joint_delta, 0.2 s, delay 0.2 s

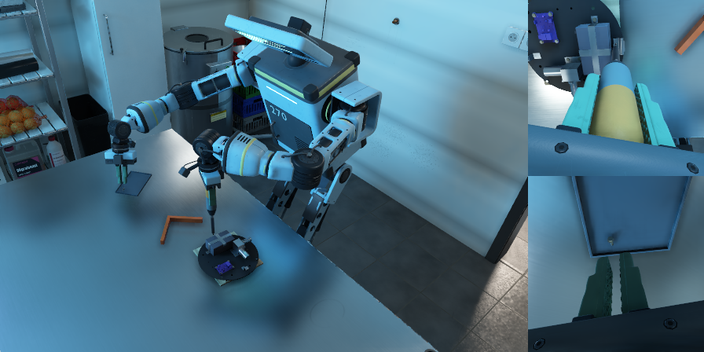R joints 83 33 -61 44 80 -68 -47, 663 -344 50, 21 28 -94, -77 64 2, 10. L joints 106 24 -84 85 83 -96 -139, 542 115 207, 1 5 -100, -34 -94 -5, 34. Torso joints 448. Base. Camera 1127 1029 1113, -53 -60 -60, -77 64 5

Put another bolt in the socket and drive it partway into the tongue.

R502500496501493503494501 L501500501500501499501466 B500500500
